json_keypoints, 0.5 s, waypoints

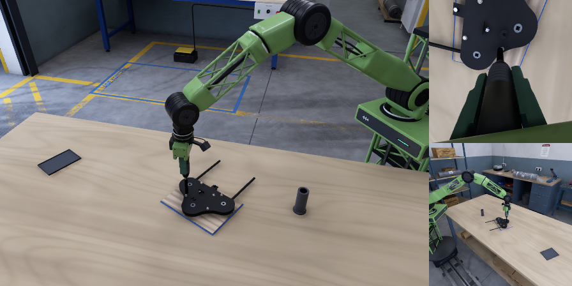R 1060 -34 148, 1 -1 -100, 55 84 0, 30. Base. Camera 1352 837 923, -34 -74 -59, -91 42 0
{"arm": {"points": [1059.3, -32.8, 268.4, 1046.5, -54.9, 148.5, 1074.0, -13.0, 148.3]}, "base": [0.0, 0.0, 0.000]}

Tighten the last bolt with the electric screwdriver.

{"arm": {"points": [1006.0, -69.5, 273.7, 997.7, -84.5, 153.6, 1017.1, -55.1, 153.8]}}
